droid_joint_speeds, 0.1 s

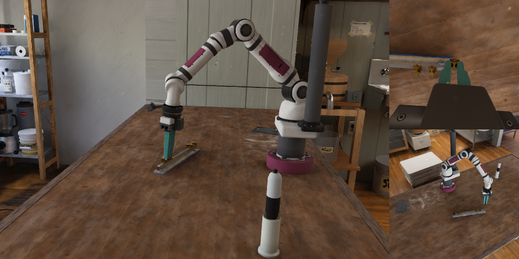R joints -22 42 92 -18 49 -146, 437 158 77, 9 -3 -100, 36 93 0, 11. Camera 251 1308 470, 8 -96 -25, -100 -9 2

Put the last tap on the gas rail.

[0.25, 0.22, -0.36, 0.05, 0.20, -0.50, 1.00]
